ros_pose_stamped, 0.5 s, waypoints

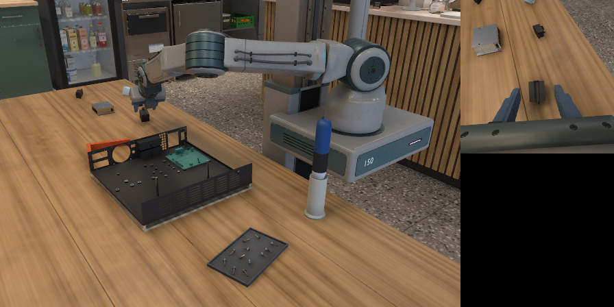R -605 -281 816, -69 17 -70, 24 97 0, 53. Base. Camera 689 -868 1304, -72 54 -43, 60 80 0
pose: {position: {x: -0.6050, y: -0.2813, z: 0.8161}, orientation: {x: -0.110, y: -0.916, z: -0.045, w: 0.382}}
gripper: {position: 0.0527}
base: {forward: 0.0000, left: 0.0000, turn_left: 0.000}

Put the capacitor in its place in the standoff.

pose: {position: {x: -0.6060, y: -0.2818, z: 0.8130}, orientation: {x: -0.111, y: -0.915, z: -0.046, w: 0.384}}
base: {forward: -0.0001, left: 0.0000, turn_left: 0.000}
